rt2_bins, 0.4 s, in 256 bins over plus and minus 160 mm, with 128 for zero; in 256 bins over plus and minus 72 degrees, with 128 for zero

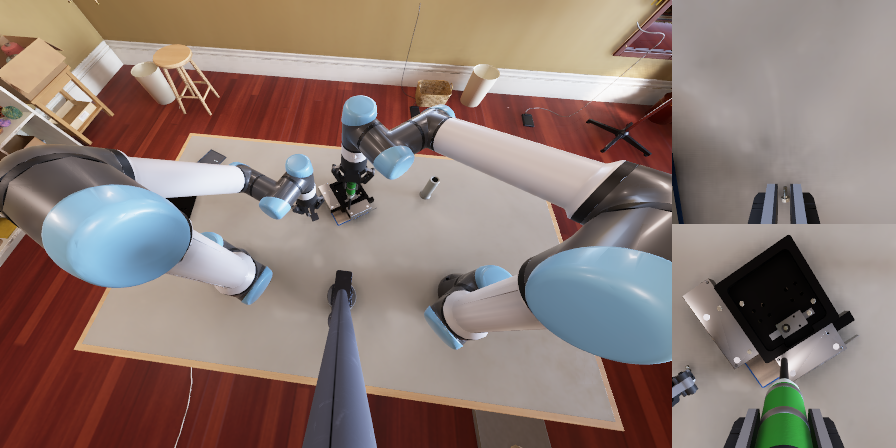R 343 9 218, 2 0 -100, 0 -100 0, 31. L 307 163 47, 0 -1 -100, -50 87 0, 8. Camera -100 7 842, 42 5 -91, 12 -99 0

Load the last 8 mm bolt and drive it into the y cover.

0 128 128 157 128 128 128 254 128 129 114 128 128 127 228
